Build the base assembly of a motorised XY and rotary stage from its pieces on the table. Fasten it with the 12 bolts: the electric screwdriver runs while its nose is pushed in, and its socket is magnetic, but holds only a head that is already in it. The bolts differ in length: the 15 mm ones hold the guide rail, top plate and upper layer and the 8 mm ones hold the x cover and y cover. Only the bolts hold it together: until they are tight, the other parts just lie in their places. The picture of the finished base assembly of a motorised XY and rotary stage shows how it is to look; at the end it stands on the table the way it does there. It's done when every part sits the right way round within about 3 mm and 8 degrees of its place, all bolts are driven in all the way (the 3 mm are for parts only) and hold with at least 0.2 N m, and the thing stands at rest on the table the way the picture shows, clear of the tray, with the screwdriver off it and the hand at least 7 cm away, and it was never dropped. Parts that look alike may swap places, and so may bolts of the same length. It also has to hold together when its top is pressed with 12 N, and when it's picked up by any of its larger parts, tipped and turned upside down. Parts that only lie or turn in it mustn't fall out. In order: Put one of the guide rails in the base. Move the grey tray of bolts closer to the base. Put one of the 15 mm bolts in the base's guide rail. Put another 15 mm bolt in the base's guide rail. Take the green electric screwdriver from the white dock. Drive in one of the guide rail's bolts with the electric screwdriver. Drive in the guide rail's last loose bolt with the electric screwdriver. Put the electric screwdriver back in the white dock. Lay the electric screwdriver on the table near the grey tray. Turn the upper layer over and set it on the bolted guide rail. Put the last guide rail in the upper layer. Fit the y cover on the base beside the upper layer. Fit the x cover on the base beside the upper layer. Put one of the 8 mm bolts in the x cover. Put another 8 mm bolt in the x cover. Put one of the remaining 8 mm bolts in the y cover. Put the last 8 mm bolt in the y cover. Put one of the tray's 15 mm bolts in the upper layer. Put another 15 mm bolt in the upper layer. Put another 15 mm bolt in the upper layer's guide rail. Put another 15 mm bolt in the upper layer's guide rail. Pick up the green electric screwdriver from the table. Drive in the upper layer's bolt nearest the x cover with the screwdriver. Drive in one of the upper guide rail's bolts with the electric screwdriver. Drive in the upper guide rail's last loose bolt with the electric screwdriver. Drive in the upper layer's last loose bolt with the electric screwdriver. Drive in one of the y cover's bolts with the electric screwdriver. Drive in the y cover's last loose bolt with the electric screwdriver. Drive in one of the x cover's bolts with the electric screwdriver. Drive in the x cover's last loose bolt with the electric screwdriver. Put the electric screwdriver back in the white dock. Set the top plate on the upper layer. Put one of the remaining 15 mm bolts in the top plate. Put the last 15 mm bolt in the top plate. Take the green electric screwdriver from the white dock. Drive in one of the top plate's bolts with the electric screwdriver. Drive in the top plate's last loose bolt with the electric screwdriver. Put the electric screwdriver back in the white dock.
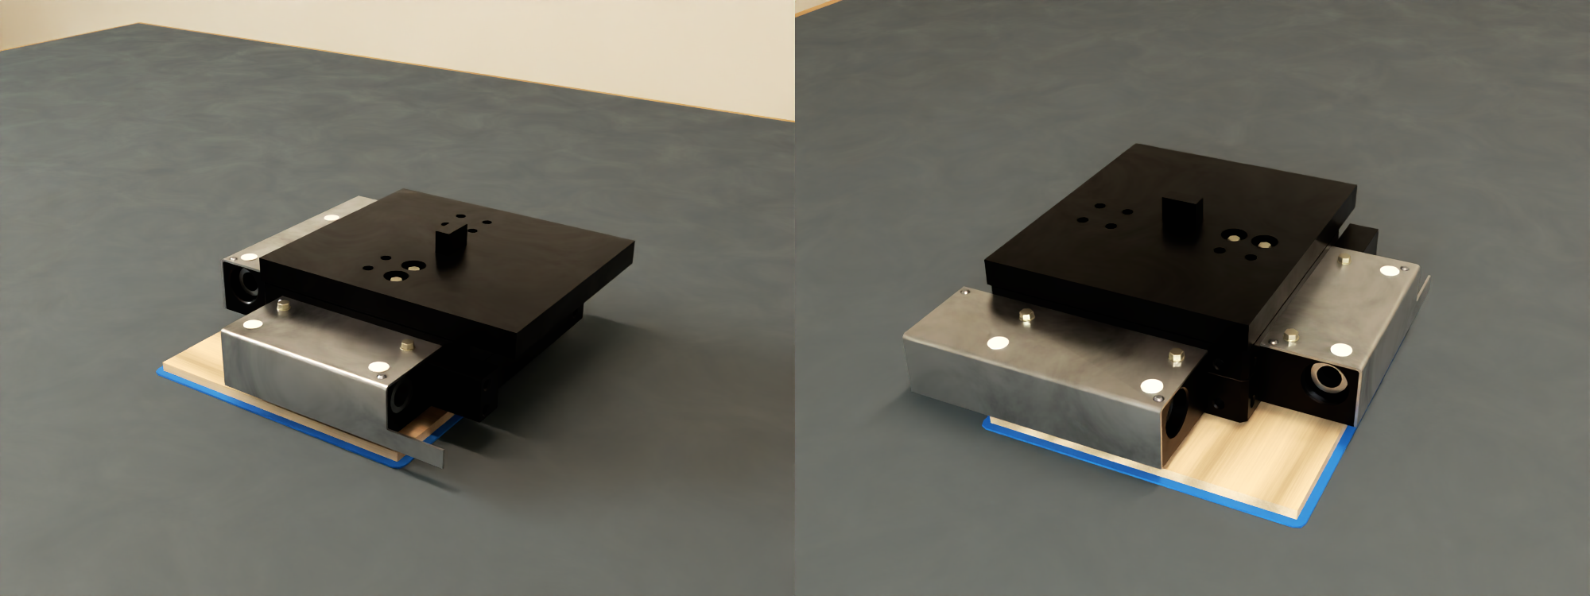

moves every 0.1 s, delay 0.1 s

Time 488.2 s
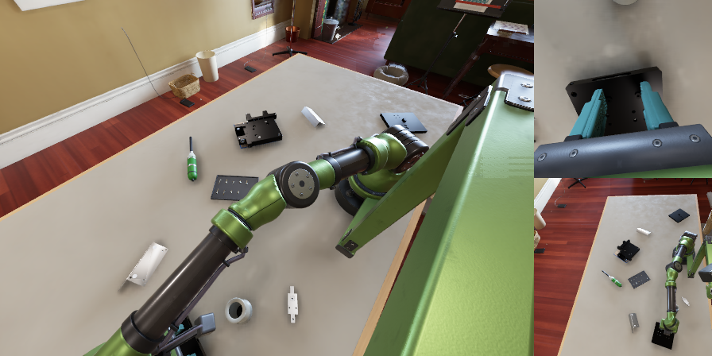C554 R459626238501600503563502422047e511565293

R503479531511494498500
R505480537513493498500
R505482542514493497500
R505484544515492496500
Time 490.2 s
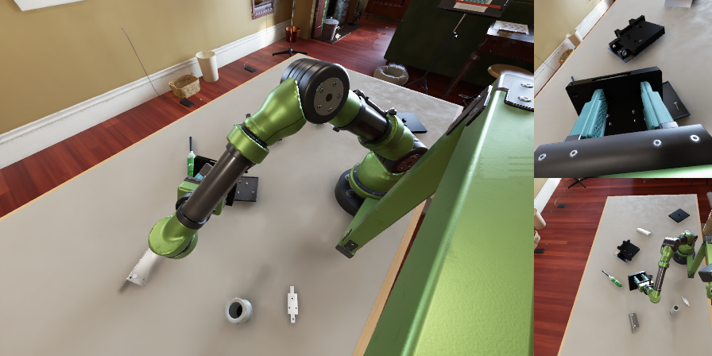C554 R469600330511538592597518481047e517535313

R504498542515497490500
R504502538514498491500
R504505533512499492500
R503508527510500494500
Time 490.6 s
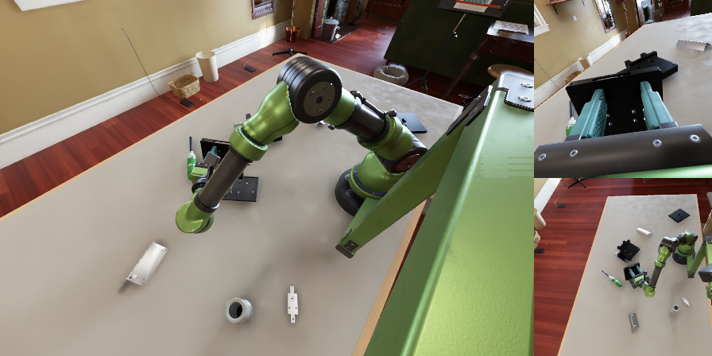C554 R471599348511515598599507488047e515536315

R502509521508499495500
R501509514506499497500
R501509508504500498500
R501506504
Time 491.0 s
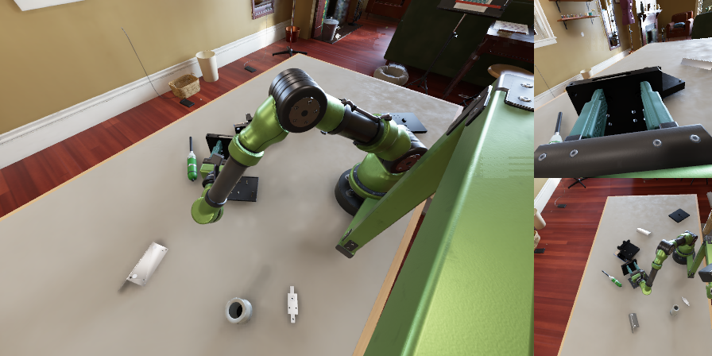C554 R472603357510502599599501490047e512541316

R500503501
R500502500
hold
hold
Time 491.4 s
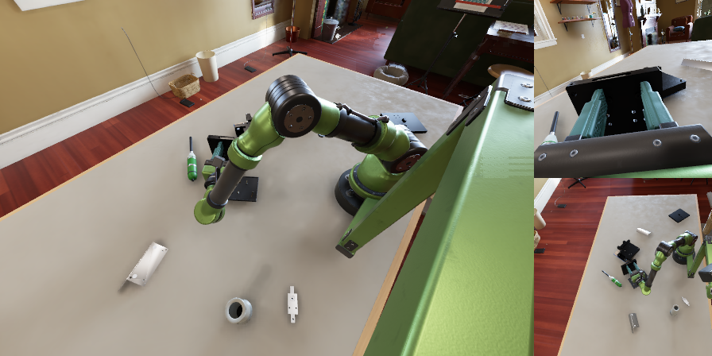C554 R472606358511500599599500489047e511543316

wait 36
R500500500
R500501500
R500502499
R500502499
R500502500
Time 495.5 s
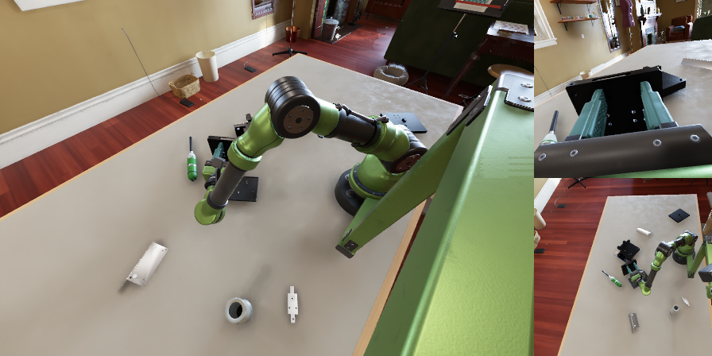C554 R472606358511500599599500489047e510544316

R500503500
R500503500
R500502500
R500502500
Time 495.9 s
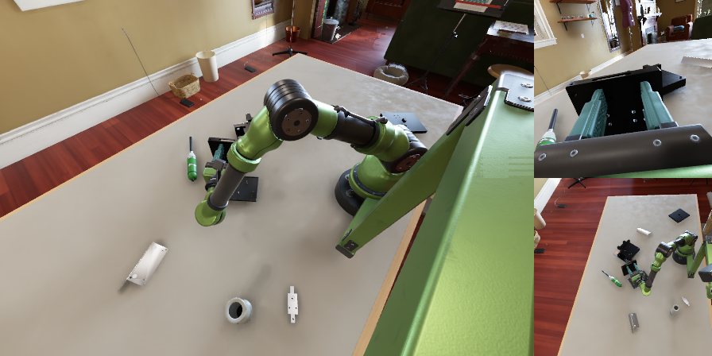C554 R472608358511500599599500489047e510545316

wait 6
R500502500499500500515
hold
hold
hold
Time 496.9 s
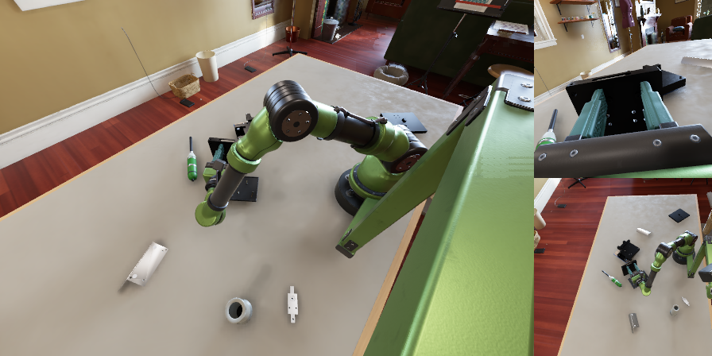C554 R472608358511500599599500489047e510545315

hold
R500501500
hold
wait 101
R500500498
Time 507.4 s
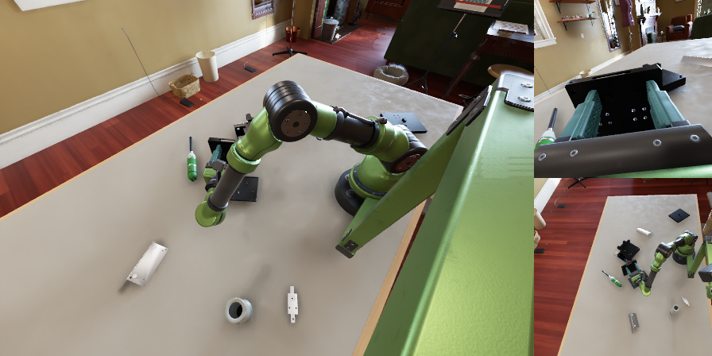C554 R472608358511501599599500489062e510545316

R499500495
R498500491
R498498488e500502495
R497492486
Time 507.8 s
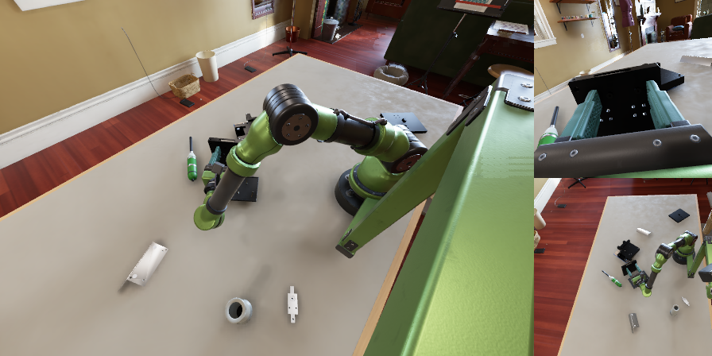C554 R472608355511501599599500489062e510546314

R495486488499500500500
R491479494496500500500
R487474499493500501500
R484475505489500501500
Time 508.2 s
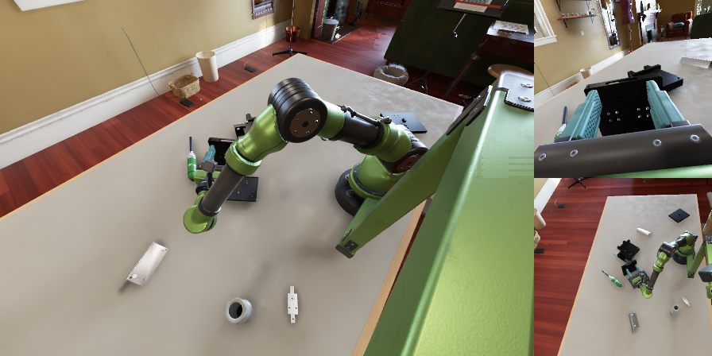C554 R469601351511505599599500489062e512543312

R484480508486500501500
R485487510484500502500
R487493510483500502500
R489497509482500502500e506489526
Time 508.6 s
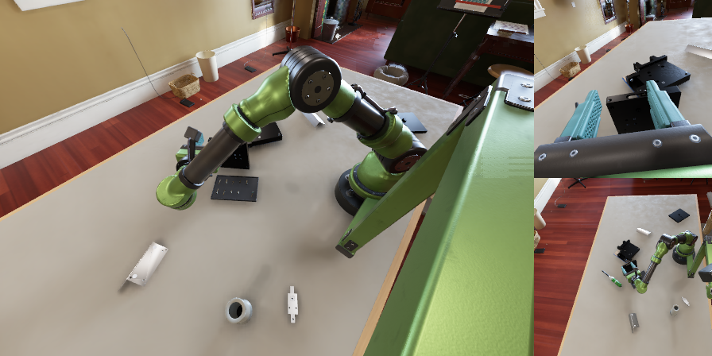C554 R462593355511527596599500489062e516534319

R491499508482500502506
R492500509482500502500
R492500508482500503500
R493501508482500502500
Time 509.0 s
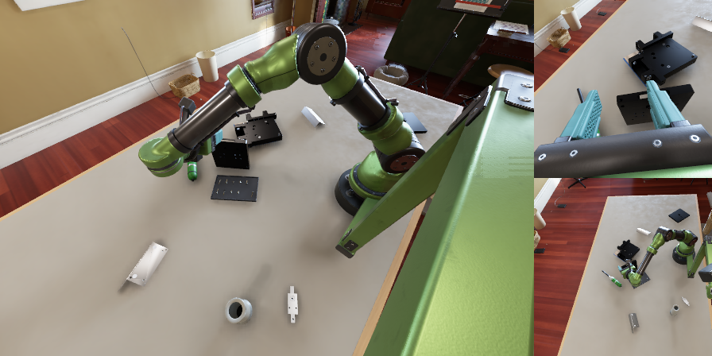C554 R458592359509552585599500489066e519530330

R493502508482500502500
R494503507482500502500
R494502507482500502500
R494502507482500502500
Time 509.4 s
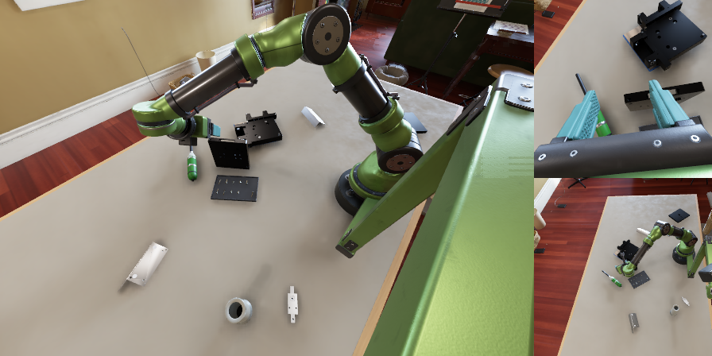C554 R455593362507576565599500489068e522527342

R495502506482500502500
R496503506482500502500
R496503507482500503500e506503524
R496502506482500503500
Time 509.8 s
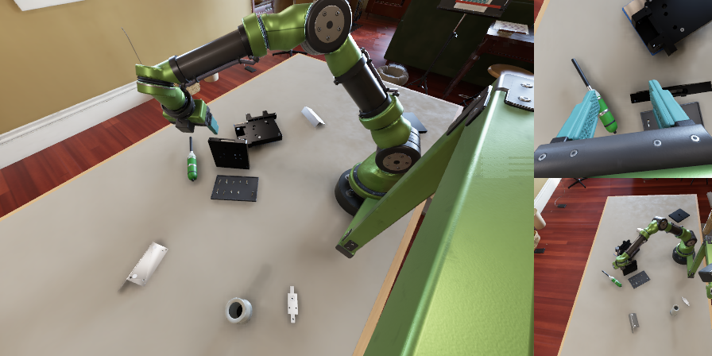C554 R453594365505589545599500489068e525527348

R496502506482500502500
R496502506482500502500
R497502506482500502500
R497503506482500502500
